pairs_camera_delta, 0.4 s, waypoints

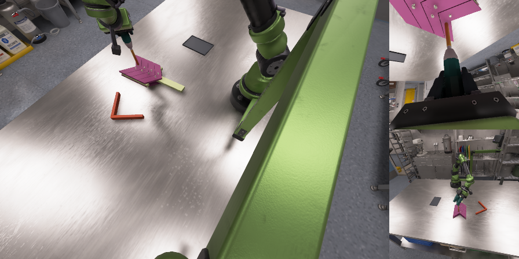R -275 -386 542, -17 -35 92, -97 22 -9, 36. Camera 1282, 0 -40 -92

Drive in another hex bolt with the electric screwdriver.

position x=+0 y=+3 z=+5 rotation rx=-0.3 ry=+0.0 rz=+0.1 grip=-35
